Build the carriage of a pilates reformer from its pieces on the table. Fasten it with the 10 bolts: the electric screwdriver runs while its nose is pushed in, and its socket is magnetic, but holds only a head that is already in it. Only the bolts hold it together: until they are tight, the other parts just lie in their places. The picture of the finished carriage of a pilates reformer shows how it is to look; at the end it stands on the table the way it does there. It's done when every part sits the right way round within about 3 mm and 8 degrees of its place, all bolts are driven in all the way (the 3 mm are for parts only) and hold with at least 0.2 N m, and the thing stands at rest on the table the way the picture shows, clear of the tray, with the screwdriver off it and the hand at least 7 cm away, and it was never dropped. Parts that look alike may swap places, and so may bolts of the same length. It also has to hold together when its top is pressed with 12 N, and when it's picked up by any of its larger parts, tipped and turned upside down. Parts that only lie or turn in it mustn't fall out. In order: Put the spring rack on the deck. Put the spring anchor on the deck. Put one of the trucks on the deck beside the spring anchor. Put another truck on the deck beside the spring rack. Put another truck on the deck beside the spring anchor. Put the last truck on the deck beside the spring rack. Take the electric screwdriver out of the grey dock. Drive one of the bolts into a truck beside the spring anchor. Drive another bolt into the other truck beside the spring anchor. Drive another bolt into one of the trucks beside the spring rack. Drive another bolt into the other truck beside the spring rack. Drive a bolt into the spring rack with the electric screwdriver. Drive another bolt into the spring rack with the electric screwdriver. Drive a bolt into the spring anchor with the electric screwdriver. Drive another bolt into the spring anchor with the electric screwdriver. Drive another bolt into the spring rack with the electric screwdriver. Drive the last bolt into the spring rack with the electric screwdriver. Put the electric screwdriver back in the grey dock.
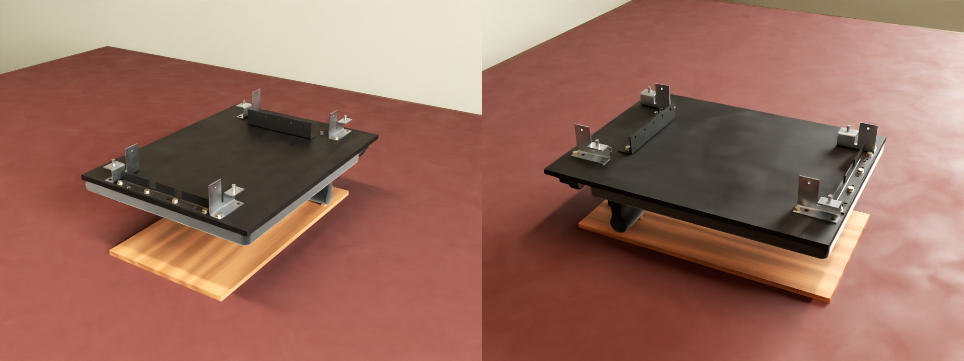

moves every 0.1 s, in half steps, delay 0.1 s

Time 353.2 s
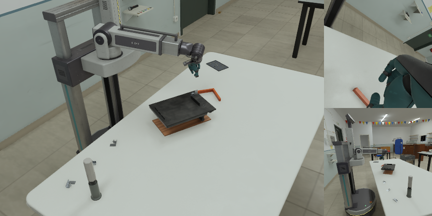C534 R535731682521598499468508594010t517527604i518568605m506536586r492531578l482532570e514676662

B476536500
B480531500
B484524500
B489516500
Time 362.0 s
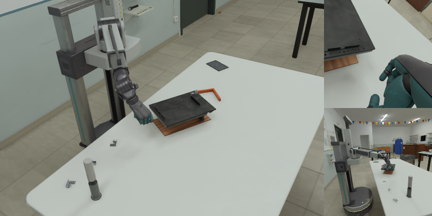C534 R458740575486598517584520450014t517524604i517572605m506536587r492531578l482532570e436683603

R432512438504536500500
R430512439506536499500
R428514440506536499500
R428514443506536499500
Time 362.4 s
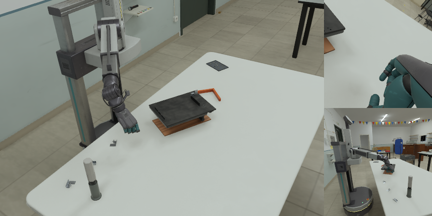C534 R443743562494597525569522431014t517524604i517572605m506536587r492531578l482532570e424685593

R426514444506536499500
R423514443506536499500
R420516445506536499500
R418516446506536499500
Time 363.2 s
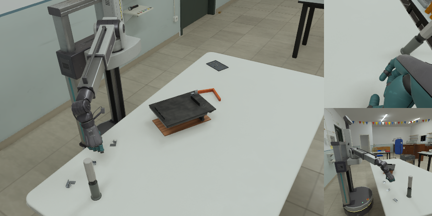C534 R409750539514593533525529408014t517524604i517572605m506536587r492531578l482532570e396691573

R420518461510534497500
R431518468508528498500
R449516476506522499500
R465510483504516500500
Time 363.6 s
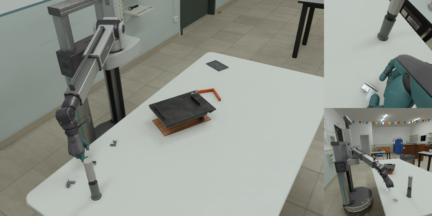C534 R393754532525590536505536407014t517524604i517572605m506536587r492531578l482532570e381695565

R481504490
R494502497
hold
hold
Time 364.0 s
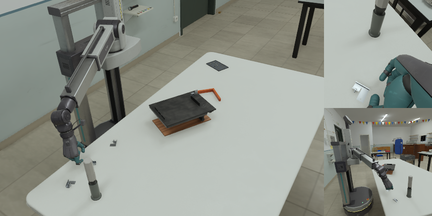C534 R389755530527589536500537407014t517524604i517572605m506536587r492531578l482532570e377696563

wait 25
R504502502
R508510509
R511520519
R517532529
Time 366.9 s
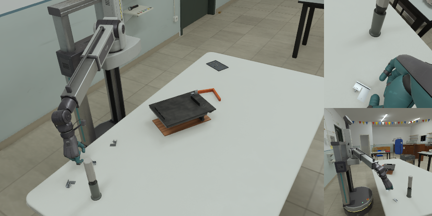C534 R390756531527589535500537407014t517524604i517572605m506536587r492531578l482532570e378697563

R518536531
R514532524
R510526513
R506518503
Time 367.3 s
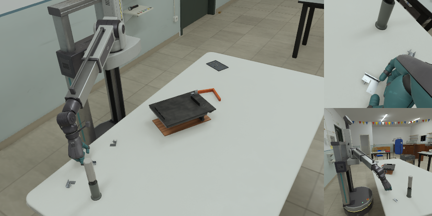C534 R392763536527589535500537407014t517524604i517572605m506536587r492531578l482532570e380703569

R504512495
R502510492
R501510490
R501514490
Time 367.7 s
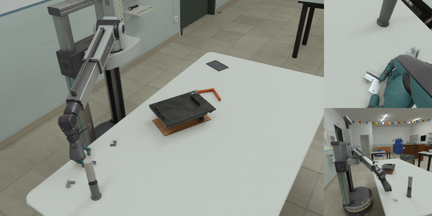C534 R393766536527590535500537407014t517524604i517571605m506536587r492531578l482532570e380705569

R503512489
R503510489
R502506492
R502496496
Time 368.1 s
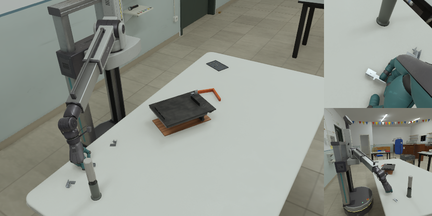C534 R393768534527589536500537407014t517524604i517571605m506536587r492531578l482532570e380708566

R502488499
R502478499
R502476499497500499500t500502500i500497500
R501480497491500501500t500505500i501495500
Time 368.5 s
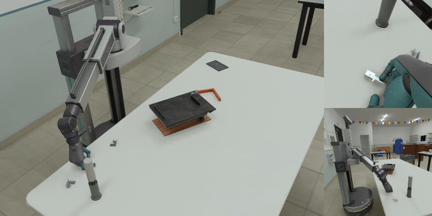C534 R393766533527589535500537407014t517524604i517572605m506536587r492531578l482532570e380706566

R501486497482500501500
R501486497475500501500i501495499
R500484496469500499500t500502500i500495499
R500484496468502500500i500496499
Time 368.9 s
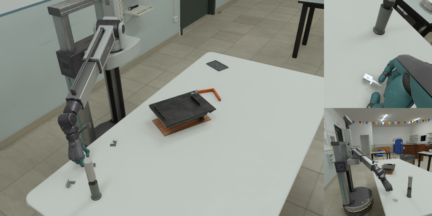C534 R392763532527593525500526403007t517529604i518567605m506536587r492531578l482532570e380704571

R500486496468502500500t500502500
R501490497473500502500t500503500
R501492497479500500500t500501499i500497499
Rt501507497i502491496m500499497r500499497l501499498
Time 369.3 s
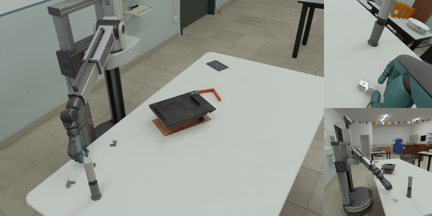C534 R392760530527596504499504400003t517531604i518563605m506536587r492531578l482532570e380705580

R502498499t502512494i503487492m500498496r500499496l502499496
Rt500499501i500502501m500500499r499500500l501500500
Rt499496502m500501503r499501502l500501502
Rm500502503
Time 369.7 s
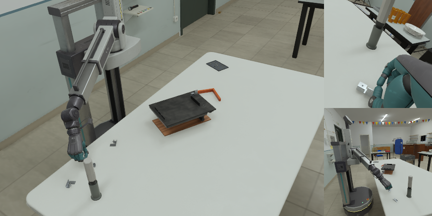C534 R392759530527596499499499400000t519539600i521553600m506535584r492531575l482531568e380705582

Rr500500501
hold
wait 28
R504504500
R507514500498498501500
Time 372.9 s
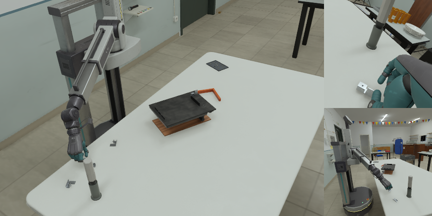C534 R392759530527596499499499400001t517533603i519562604m506537587r491531578l482532570e380705582

R509522499
R509526499
R509524499499500503500
R506520499
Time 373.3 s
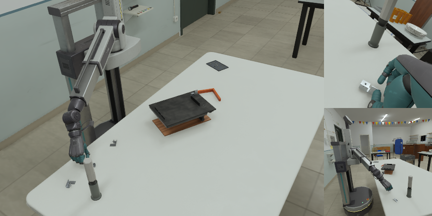C534 R393764530527596499500499400001t517533603i519562604m506537587r491531578l482532570e381709582

R504512500
hold
hold
hold
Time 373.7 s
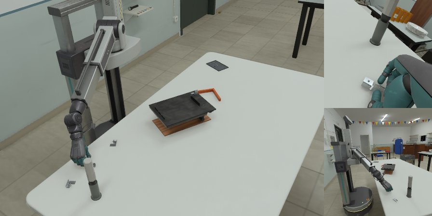C534 R394766530526597498500498400001t517533603i519562604m506537587r491531578l482532570e382712582

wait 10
Rt500501501i500499500
Rt500504500i500496499
Rt500505500i500495499
Ri500495499
Rt500503500i501496499
Ri501496499
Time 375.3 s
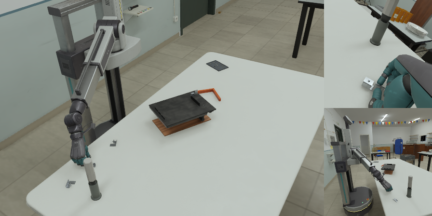C534 R394766530526597498500498400000t517537604i519558604m506537587r491531578l482532570e382712582

Rt500502500i500496499
Rt500502500i500497499
Rt500503500
Rt500500499
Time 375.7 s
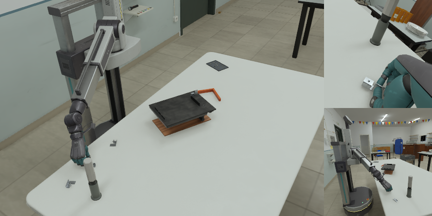C534 R394766530526597498500498400000t517539604i520554603m506536587r491531578l482532570e382712582

Rt501501498i501497498m500498496r500499496l501499497
hold
Rt501503498i501497498m500498496r500499496l502499496
Rt500503499m500498496r500499496l502500496
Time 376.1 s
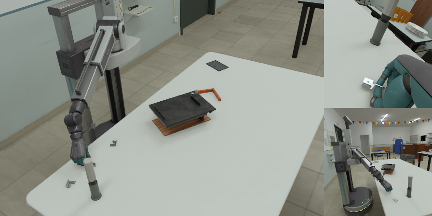C534 R394766530526597498500498400000t518539603i520552602m506535584r491531576l482532568e382712582

Ri500498499m500498496r500499496l502500496
Rm500499496r500499496l501500497
Rm500499496r500499496l500500498
R502498499r500499496
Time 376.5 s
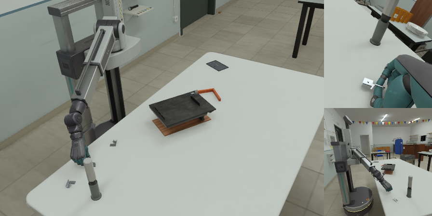C534 R394766530526597498500498400000t517540603i520552602m506533579r492530572l483531563e382712582

R502492499m500500497
R503482501r500500497l501500500
R503474501
R502472499l501500500
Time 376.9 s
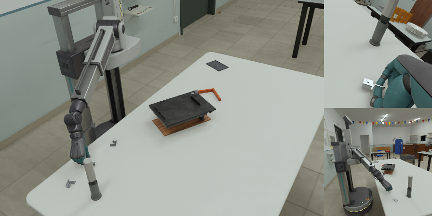C534 R394765530526597499500498400000t517540603i520552602m506533576r492529569l483531561e382710582

R502482499
hold
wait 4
Rt501503499
hold
